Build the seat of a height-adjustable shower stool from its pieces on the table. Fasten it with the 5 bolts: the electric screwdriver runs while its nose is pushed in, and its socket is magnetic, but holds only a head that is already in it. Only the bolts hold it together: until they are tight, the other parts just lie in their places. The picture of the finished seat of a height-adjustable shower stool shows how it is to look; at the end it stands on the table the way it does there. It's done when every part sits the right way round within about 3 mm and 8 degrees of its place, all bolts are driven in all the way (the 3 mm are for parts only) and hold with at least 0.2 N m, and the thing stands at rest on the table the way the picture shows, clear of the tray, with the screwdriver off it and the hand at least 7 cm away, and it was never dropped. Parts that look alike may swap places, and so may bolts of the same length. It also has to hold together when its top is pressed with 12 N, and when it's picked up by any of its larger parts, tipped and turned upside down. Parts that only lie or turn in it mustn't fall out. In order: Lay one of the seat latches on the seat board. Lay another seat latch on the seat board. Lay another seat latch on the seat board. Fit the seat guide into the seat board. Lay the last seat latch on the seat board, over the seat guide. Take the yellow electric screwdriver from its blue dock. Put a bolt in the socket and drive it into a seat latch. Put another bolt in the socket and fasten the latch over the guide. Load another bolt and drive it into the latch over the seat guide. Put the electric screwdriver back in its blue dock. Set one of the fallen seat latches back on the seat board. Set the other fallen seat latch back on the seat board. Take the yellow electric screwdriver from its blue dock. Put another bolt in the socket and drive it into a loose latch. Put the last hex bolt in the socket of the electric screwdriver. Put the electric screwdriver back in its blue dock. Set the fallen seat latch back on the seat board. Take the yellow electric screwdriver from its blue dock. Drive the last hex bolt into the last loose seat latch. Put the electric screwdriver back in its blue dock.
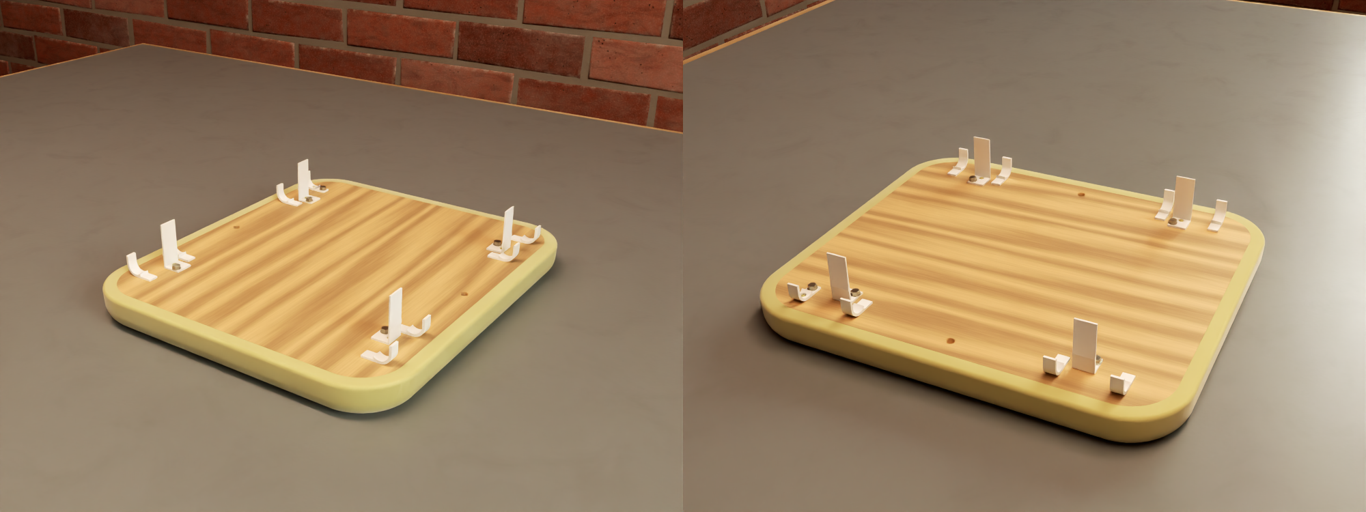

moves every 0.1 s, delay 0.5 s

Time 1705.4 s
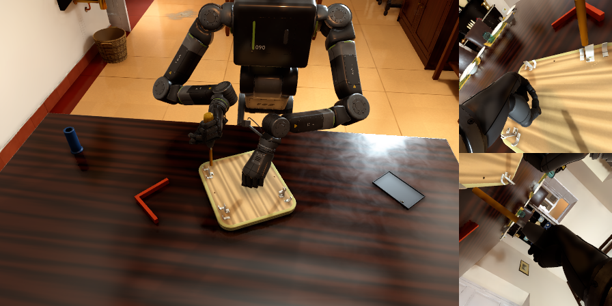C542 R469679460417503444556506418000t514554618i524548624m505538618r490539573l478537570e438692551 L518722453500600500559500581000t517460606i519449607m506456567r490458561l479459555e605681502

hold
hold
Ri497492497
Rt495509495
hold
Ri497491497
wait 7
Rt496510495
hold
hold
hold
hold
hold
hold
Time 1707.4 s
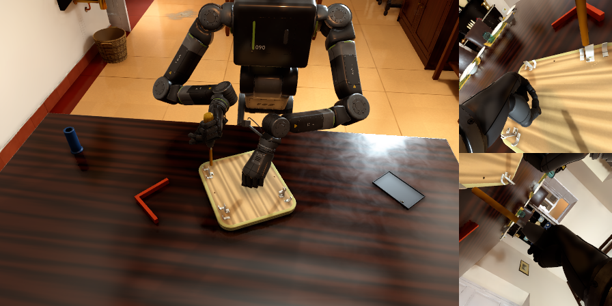C542 R469679460417503444556506418000t514554618i525549625m505538618r490539573l478537570e438692551 L518722453500600500559500581000t517460606i519449607m506456567r490458561l479459555e605681502

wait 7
Rt497510495
Ri497492497
hold
hold
Ri496490496
hold
hold
Ri497489496
hold
hold
Ri496493497
hold
Rt497510495i496492497
Ri497491496
hold
Rt498510495
Ri497493498
hold
Ri496492497
Ri495490496
Ri496489496
Ri496489495
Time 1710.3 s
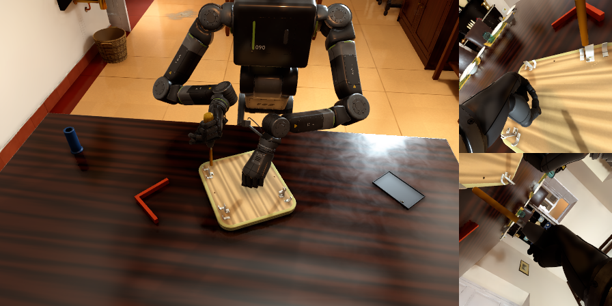C542 R469679460417503444556506418000t515554618i525547624m505538619r490539573l478537570e438692551 L518722453500600500559500581000t517460606i519449607m506456567r490458561l479459555e605681502

hold
Ri496491496
hold
Rt499510495
Ri497490496
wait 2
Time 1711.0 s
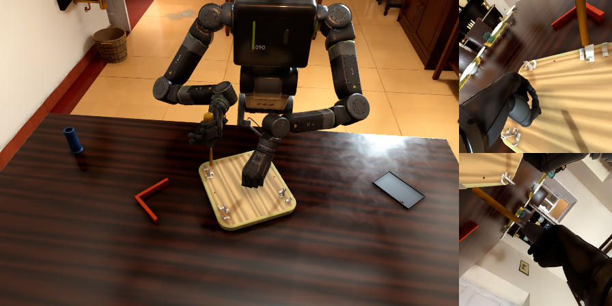C542 R469679460417503444556506418000t514554618i523548625m505538618r490539573l478537570e438692551 L518722453500600500559500581000t517460606i519449607m506456567r490458561l479459555e605681502

hold
hold
hold
hold
hold
hold
hold
hold
hold
hold
hold
Ri496488495
hold
Rt499510495
hold
hold
hold
hold
Rt500510495
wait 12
Ri495488495
Rt501510495
hold
Ri496487494
hold
hold
Ri496492496
hold
B500507500
B500521499
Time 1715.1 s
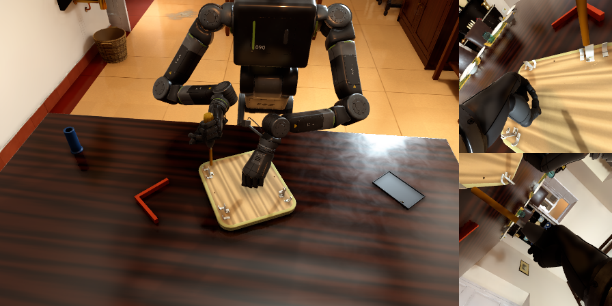C542 R469679460417503444556506418000t515554618i524548625m505538618r490539573l478537570e438692551 L518722453500600500559500581000t517460606i519449607m506456567r490458561l479459555e605681502

Rt501510495 B500532498
B500534499
B500525500
hold
hold
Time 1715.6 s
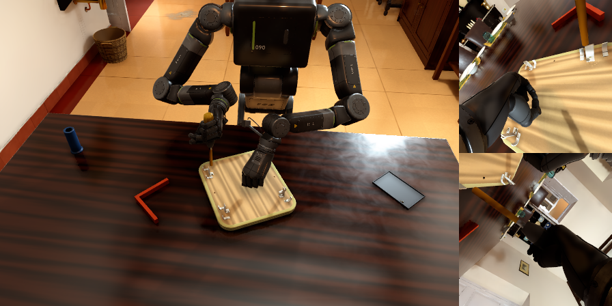C542 R470679460417503444556506418000t515554618i525546624m505538619r490539573l478537570e439692551 L518722453500600500559500581000t517460606i519449607m506456567r490458561l479459555e606681501

hold
hold
hold
hold
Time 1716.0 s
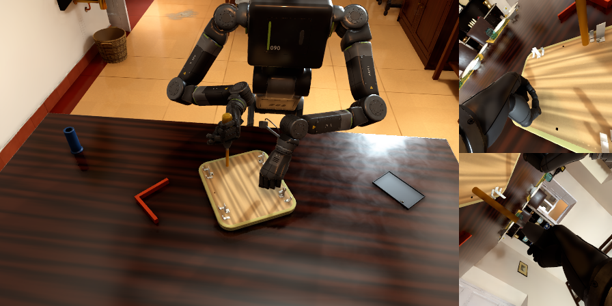C542 R485679458417502444556507418000t515554618i525546624m505538619r490539573l478537570e452693550 L533722451499600500559501581000t517460606i519449607m506456567r490458561l479459555e619681500

Rt501511495
hold
Rt501510495
hold
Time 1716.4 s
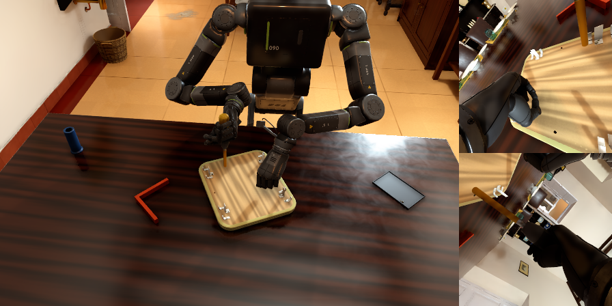C542 R481679459417503444556506417000t515554618i525546624m505538619r490539573l478537570e451692550 L530722452500600500559500581000t517460606i519449607m506456567r490458561l479459555e618681500

hold
hold
hold
hold
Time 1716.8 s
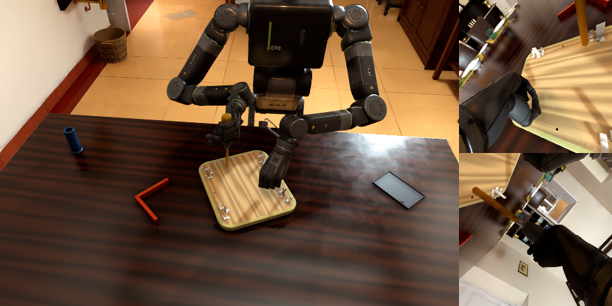C542 R483679459417503444556506417000t515554618i525546624m505538619r490539573l478537570e451692550 L532722451500600500559500581000t517460606i519449607m506456567r490458561l479459555e618681500

hold
hold
hold
hold
